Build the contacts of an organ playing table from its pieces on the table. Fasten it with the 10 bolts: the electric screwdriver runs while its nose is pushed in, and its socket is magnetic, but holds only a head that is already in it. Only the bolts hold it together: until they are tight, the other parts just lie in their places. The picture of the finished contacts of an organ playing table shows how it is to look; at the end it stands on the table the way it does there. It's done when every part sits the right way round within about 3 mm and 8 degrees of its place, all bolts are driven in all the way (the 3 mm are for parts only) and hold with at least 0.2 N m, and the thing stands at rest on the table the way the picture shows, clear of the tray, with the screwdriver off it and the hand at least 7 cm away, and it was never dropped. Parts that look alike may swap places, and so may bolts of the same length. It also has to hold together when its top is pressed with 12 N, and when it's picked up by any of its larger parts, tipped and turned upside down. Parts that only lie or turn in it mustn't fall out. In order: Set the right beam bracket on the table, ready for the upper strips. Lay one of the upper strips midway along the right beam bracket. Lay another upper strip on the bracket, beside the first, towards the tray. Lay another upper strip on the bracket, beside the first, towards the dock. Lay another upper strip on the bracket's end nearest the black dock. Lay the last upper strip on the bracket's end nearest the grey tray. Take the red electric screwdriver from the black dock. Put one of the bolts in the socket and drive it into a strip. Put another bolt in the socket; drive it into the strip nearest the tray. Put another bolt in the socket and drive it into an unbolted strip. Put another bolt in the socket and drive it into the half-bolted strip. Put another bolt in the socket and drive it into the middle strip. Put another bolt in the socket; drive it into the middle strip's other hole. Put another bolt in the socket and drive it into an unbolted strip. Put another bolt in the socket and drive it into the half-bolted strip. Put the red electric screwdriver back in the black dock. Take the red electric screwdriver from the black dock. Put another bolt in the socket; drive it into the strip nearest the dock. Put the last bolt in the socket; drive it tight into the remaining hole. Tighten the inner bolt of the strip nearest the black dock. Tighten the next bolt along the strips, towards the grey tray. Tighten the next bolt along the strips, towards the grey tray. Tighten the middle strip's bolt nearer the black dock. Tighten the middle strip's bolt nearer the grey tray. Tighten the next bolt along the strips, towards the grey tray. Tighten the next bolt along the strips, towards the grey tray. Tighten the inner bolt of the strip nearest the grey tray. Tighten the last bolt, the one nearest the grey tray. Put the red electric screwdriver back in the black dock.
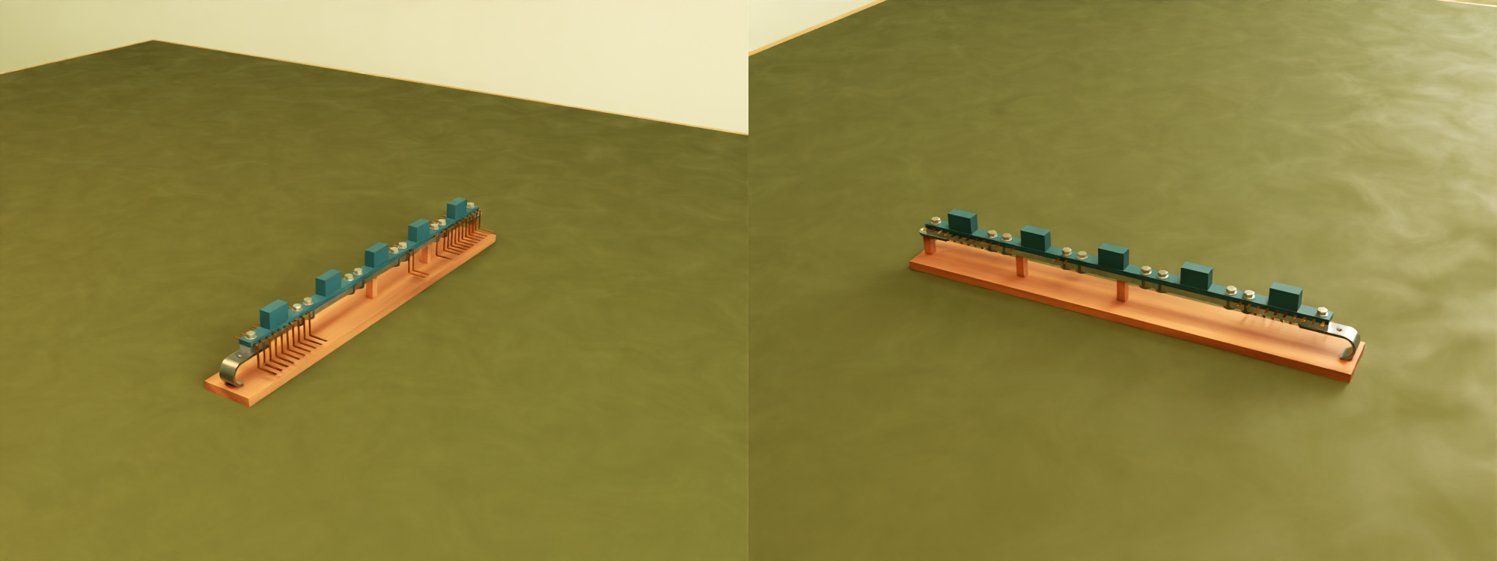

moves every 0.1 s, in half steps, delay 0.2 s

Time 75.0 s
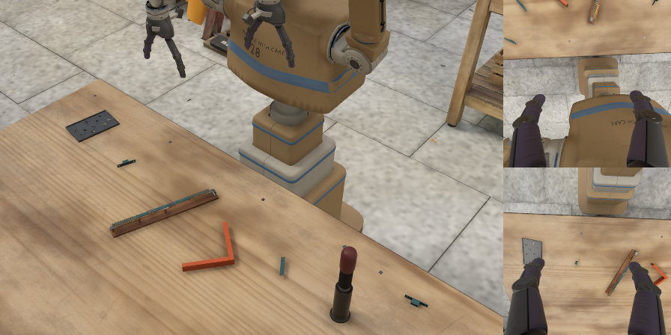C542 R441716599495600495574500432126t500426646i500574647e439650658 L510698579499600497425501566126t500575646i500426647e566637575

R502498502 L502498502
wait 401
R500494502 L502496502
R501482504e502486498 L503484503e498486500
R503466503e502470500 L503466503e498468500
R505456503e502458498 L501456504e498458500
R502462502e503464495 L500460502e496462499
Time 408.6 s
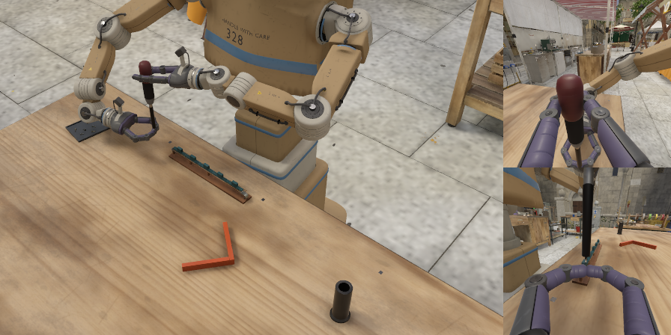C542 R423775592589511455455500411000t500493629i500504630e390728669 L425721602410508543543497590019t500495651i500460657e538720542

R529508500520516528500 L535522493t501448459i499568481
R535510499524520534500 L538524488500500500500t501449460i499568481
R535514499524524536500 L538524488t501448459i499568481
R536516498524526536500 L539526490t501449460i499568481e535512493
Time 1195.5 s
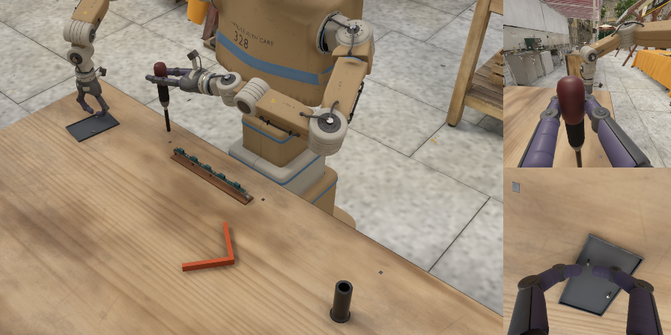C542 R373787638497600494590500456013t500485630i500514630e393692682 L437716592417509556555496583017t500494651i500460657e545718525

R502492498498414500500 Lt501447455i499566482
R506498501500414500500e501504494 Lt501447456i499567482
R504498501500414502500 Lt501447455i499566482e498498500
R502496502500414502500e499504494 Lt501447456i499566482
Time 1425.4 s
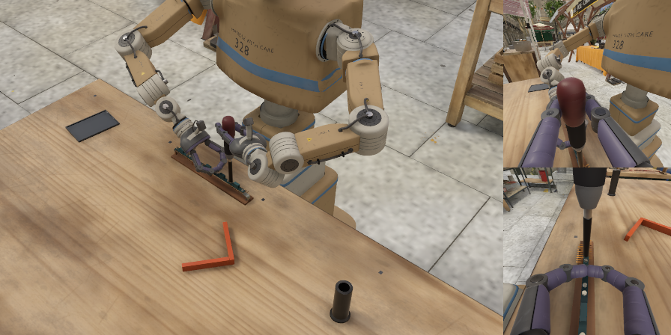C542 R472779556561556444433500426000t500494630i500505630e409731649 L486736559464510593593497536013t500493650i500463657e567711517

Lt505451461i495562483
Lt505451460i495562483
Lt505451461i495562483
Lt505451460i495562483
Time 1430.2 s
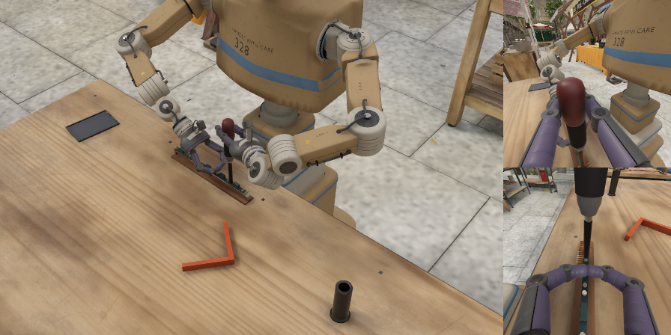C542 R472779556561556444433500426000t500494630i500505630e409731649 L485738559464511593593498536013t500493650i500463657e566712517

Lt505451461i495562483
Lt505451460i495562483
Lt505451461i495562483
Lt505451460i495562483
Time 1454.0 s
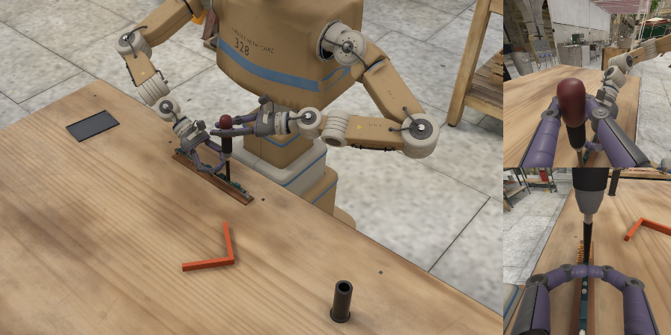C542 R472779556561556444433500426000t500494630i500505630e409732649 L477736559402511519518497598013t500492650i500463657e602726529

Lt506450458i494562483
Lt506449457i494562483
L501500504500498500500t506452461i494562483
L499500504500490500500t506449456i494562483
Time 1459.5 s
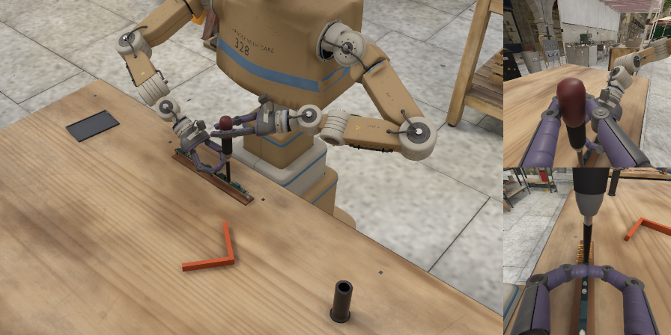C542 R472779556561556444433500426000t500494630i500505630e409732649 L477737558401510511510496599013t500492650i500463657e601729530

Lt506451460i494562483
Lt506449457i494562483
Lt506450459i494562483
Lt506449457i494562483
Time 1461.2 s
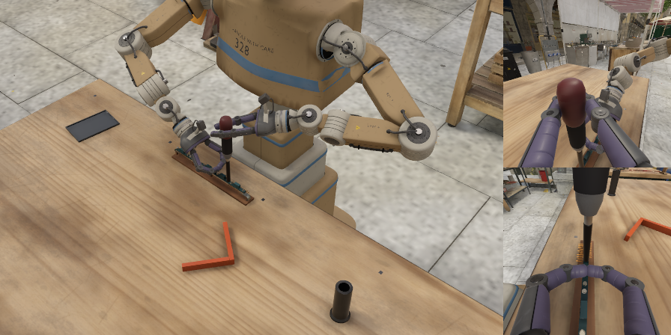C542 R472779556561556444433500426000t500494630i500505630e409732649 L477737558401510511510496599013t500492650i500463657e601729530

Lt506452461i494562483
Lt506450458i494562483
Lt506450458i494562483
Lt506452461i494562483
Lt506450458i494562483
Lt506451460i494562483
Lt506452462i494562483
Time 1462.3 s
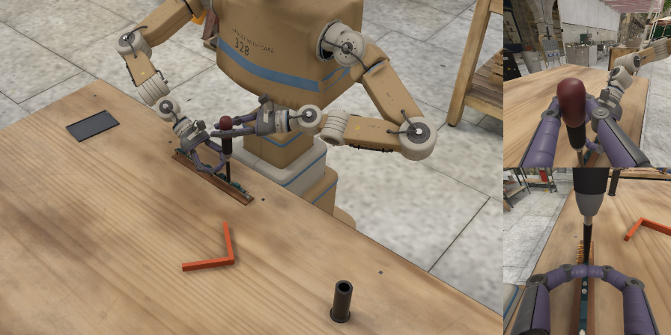C542 R472779556561556444433500426000t500494630i500505630e409732649 L477737558401510511510496599013t500493650i500463657e601729530

Lt506451461i494562483
Lt506449456i494562483
Lt506449457i494562483
Lt506451461i494563483
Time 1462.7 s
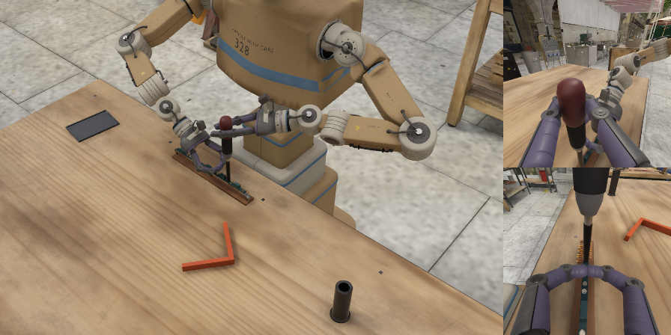C542 R472779556561556444433500426000t500494630i500505630e409732649 L477737558401510511510496599013t500492650i500463657e601729530

Lt506449457i494563483
Lt506449458i494563483
Lt506449457i494563482
Lt506450458i494563482
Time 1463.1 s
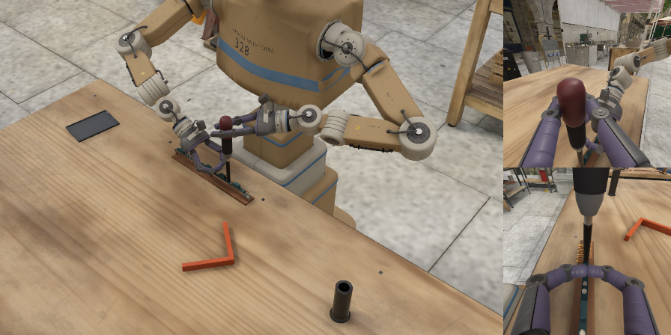C542 R472779556561556444433500426000t500494630i500505630e409732649 L477737558401510511510496599014t500493650i500463657e601729530

Lt506449456i494563482
Lt506450458i494562482
Lt506452461i494562482
Lt506452462i494562483
Lt506450458i494561483
Lt506451461i494561483
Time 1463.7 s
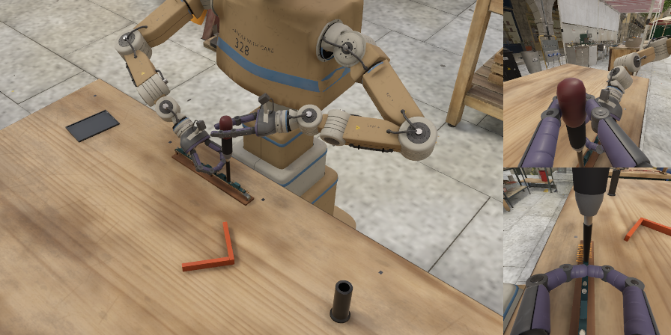C542 R472779556561556444433500426000t500494630i500505630e409732649 L477737558401510511510496599012t500493650i500464657e601729530

Lt506451461i494562483
Lt506451460i494562483
Lt506451461i494562483
Lt506451461i494562483
Lt506452461i494562483
Lt506451460i494562483
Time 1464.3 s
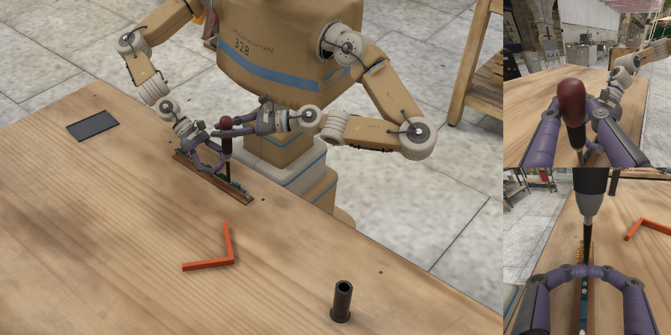C542 R472779556561556444433500426000t500494630i500505630e409732649 L477737558401510511510496599013t500493650i500463657e601729530

Lt506452461i494562483
Lt506449457i494562483
Lt506451460i494562483
Lt506452462i494562483
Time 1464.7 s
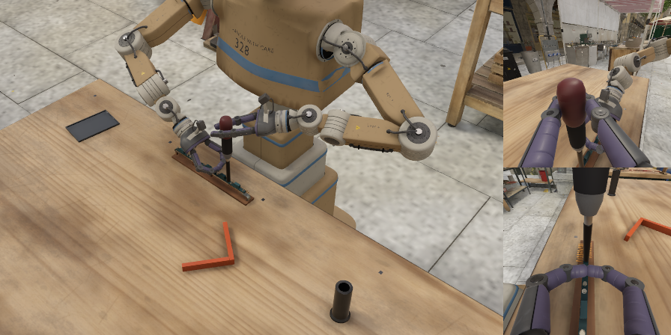C542 R472779556561556444433500426000t500494630i500505630e409732649 L477737558401510511510496599012t500492650i500463657e601729530

Lt506450458i494562483
Lt506449457i494562483
Lt506449458i494562483
Lt506451460i494562483
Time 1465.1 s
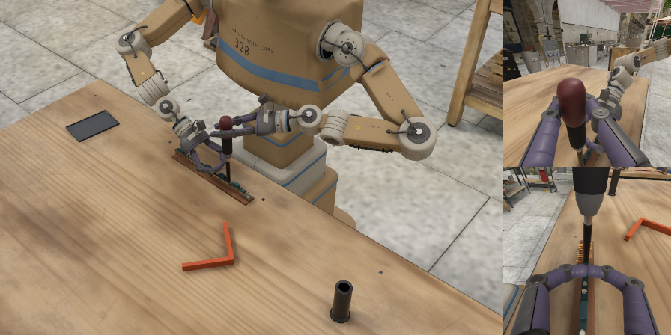C542 R472779556561556444433500426000t500494630i500505630e409732649 L477737558401510511510496599012t500492650i500463657e601729530

Lt506449457i494562483
Lt506450458i494562483
Lt506449457i494562483
Lt506451460i494562483
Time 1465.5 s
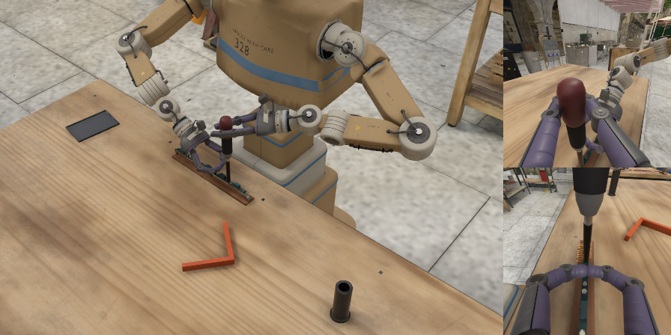C542 R472779556561556444433500426000t500494630i500505630e409732649 L477737558401510511510496599013t500492650i500463657e601729530

Lt506452462i494562483
Lt506450458i494562483
Lt506451460i494562483
Lt506451460i494562483
Lt506449456i494562483
Lt506451459i494562483
Lt506452461i494562483
Lt506450458i494562483
Lt506452461i494562483
Lt506449458i494562483
Lt506451460i494562483
Lt506451461i494562483
L501496504500502500500t506450460i494562483
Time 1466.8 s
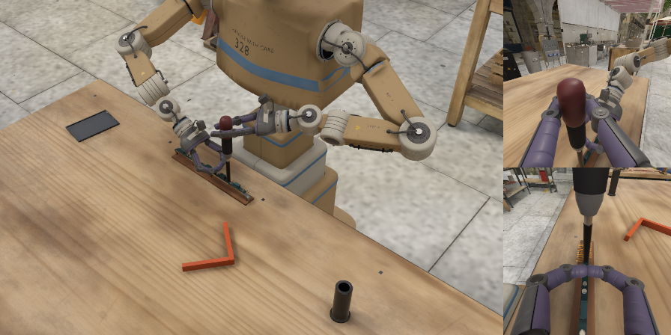C542 R472779556561556444433500426000t500494630i500505630e409732649 L477737558401510511510496599013t500493651i500463657e601729530

L501496504500510500500t506452461i494562483
L503496503498520500500t506451460i494562483
L505496503498528500500t506451461i494562483
L506496501500532500500t506450458i494562483
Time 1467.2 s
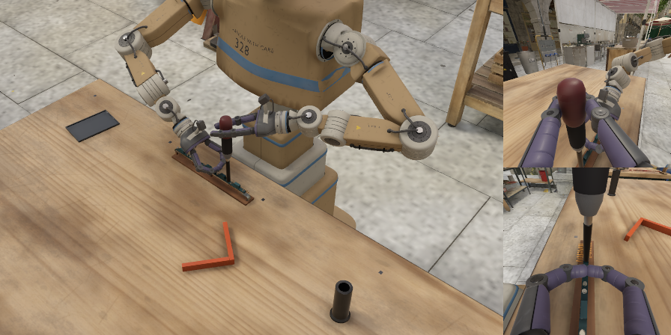C542 R472779556561556444433500426000t500494630i500505630e409732649 L477737558402510515515496599012t500492650i500463657e601728530

L506496501500532500500t506451460i494562483
L504496501500528498500t506451460i494562483
L503496503500522498500t506448456i494562483
L503494503498516500500t506449458i494562483
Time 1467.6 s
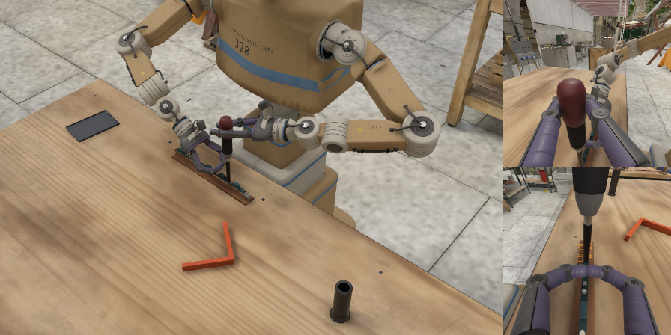C542 R472779556561556444433500426000t500494630i500505630e409732649 L479737559407510537536497593013t500492650i500463657e601724528

Lt506451460i494562483
L500496502t506451461i494562483
Lt506451460i494562483
Lt506451461i494562483
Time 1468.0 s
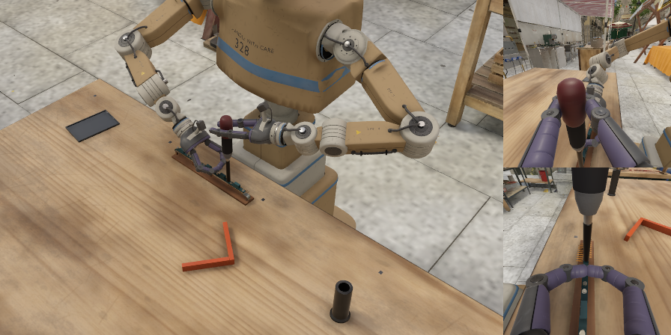C542 R472779556561556444433500426000t500494630i500505630e409732649 L479737560411510545545497589013t500493650i500463657e600723527

Lt506451460i494562483
Lt506450459i494562483
Lt506448456i494562483
Lt506449458i494562483
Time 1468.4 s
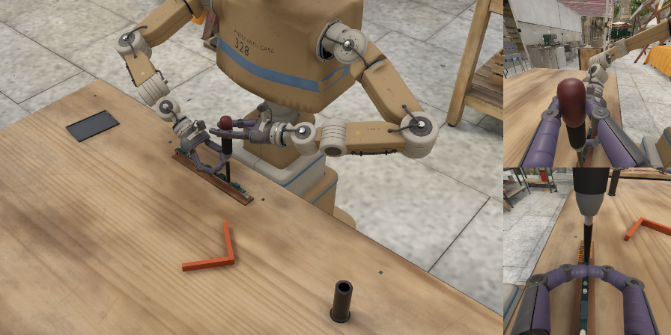C542 R472779556561556444433500426000t500494630i500505630e409732649 L479737559411510545545497589013t500493650i500463657e600723527

Lt506449457i494562483
Lt506449458i494562483
Lt506449458i494562483
Lt506450459i494562483
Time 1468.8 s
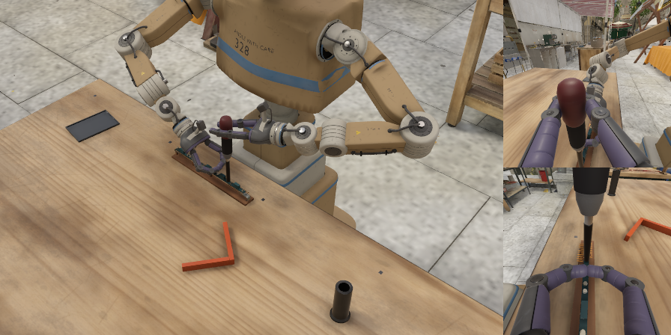C542 R472779556561556444433500426000t500494630i500505630e409732649 L479737559411510545545497589013t500493650i500463657e600723527

Lt506449458i494562483
Lt506450459i494562483
Lt506449457i494562483
Lt506450459i494562483
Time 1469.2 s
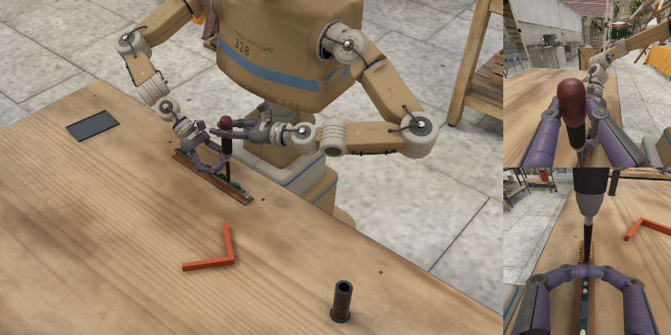C542 R472779556561556444433500426000t500494630i500505630e409732649 L479737559411510545545497589013t500493650i500463657e600723527

Lt506449457i494562483
Lt506452461i494562483
Lt506450459i494562483
Lt506450459i494562483
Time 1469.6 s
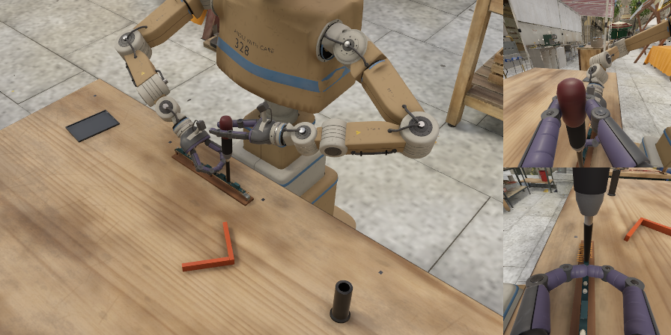C542 R472779556561556444433500426000t500494630i500505630e409732649 L479737559411510545545497589012t500492650i500463657e600723527

Lt506452461i494562483
Lt506450458i494562483
Lt506449457i494562483
Lt506451460i494562483
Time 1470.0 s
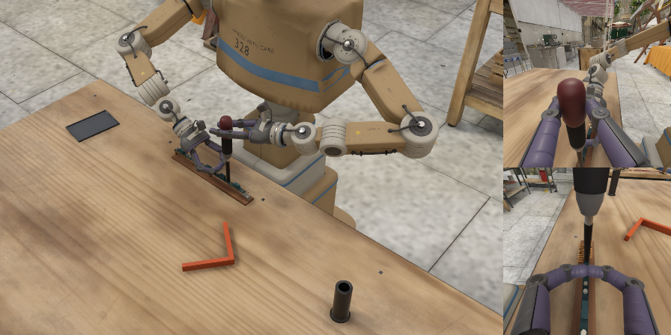C542 R472779556561556444433500426000t500494630i500505630e409732649 L479737559411510545545497589012t500492650i500463657e600723527

Lt506452462i494562483
Lt506450458i494562483
Lt506451460i494562483
Lt506451460i494562483
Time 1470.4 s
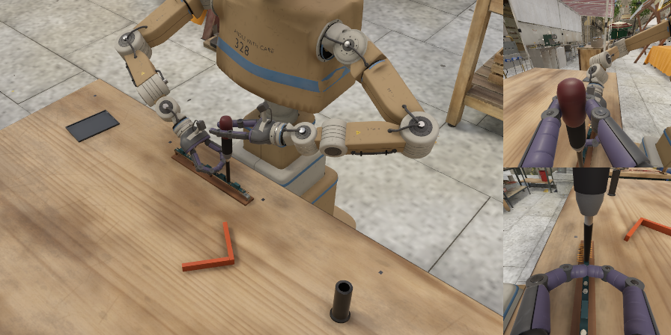C542 R472779556561556444433500426000t500494630i500505630e409732649 L479737559411510545545497589013t500493650i500463657e600723527

Lt506452462i494562483
Lt506450458i494562483
Lt506451460i494562483
Lt506451461i494562483
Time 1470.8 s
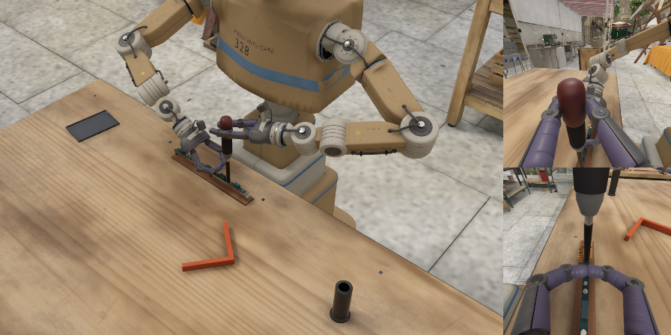C542 R472779556561556444433500426000t500494630i500505630e409732649 L479737559411510545545497589013t500492650i500463657e600723527

Lt506450459i494562483
Lt506451460i494562483
Lt506451461i494562483
Lt506451460i494562483
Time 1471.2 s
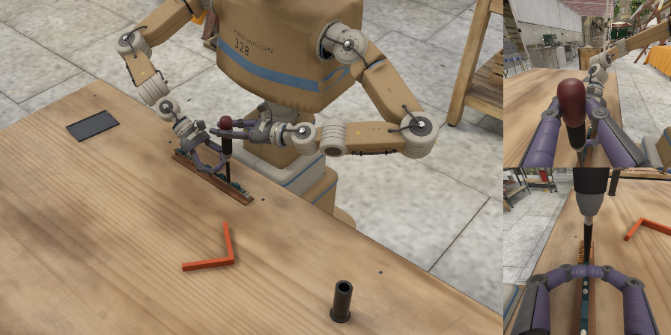C542 R472779556561556444433500426000t500494630i500505630e409732649 L479737559411510545545497589013t500493650i500463657e600723527

Lt506451461i494562483
Lt506451461i494562483
Lt506449457i494562483
Lt506449458i494562483
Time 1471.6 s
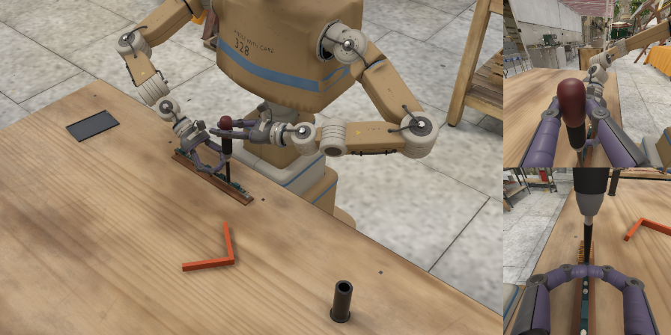C542 R472779556561556444433500426000t500494630i500505630e409732649 L479737559411510545545497589013t500493650i500463657e600723527

Lt506448456i494562483
Lt506450459i494562483
Lt506449457i494562483
Lt506449458i494562483
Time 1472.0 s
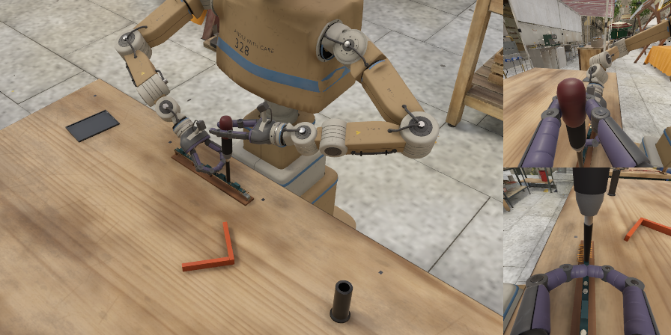C542 R472779556561556444433500426000t500494630i500505630e409732649 L479737559411510545545497589013t500493650i500463657e600723527

Lt506450459i494562483
Lt506451461i494562483
Lt506451461i494562483
Lt506451461i494562483
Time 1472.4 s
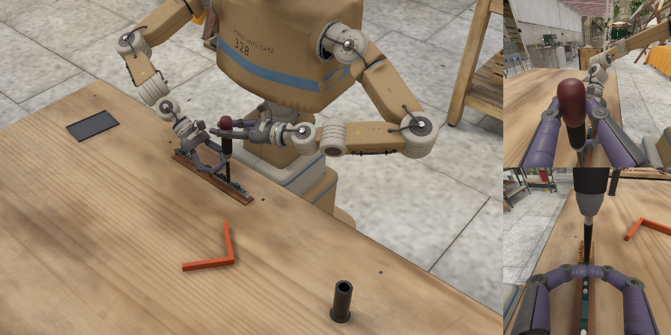C542 R472779556561556444433500426000t500494630i500505630e409732649 L479737559411510545545497589013t500493650i500463657e600723527

Lt506451460i494562483
Lt506451461i494562483
Lt506451460i494562483
Lt506449456i494562483
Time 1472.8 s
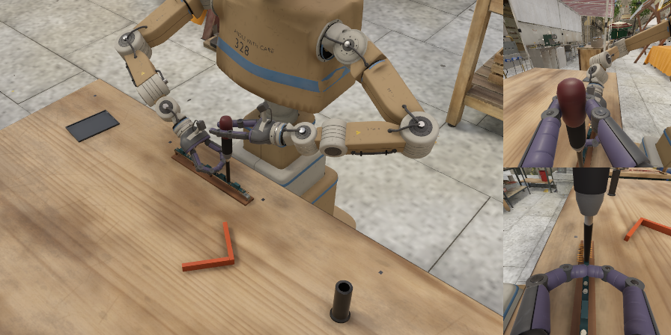C542 R472779556561556444433500426000t500494630i500505630e409732649 L479737559411510545545497589012t500492650i500463657e600723527

L501504504t506449457i494562483
L501512504t506451460i494562483
L500516502t506449458i494562483
L500514502t506450459i494562483
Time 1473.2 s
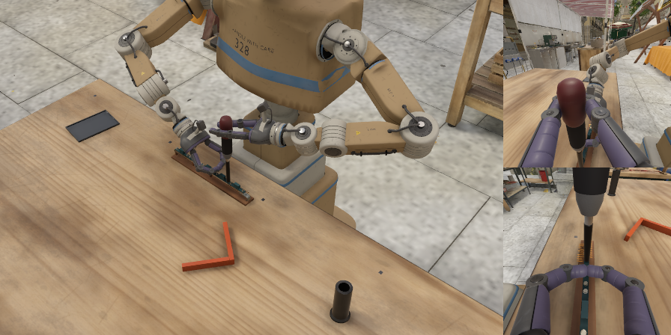C542 R472779556561556444433500426000t500494630i500505630e409731649 L479737560411510545545497589012t500492650i500463657e600723527

Lt506451460i494562483
Lt506451460i494561483
L500510502t506450459i494562483
Lt506449456i494562483
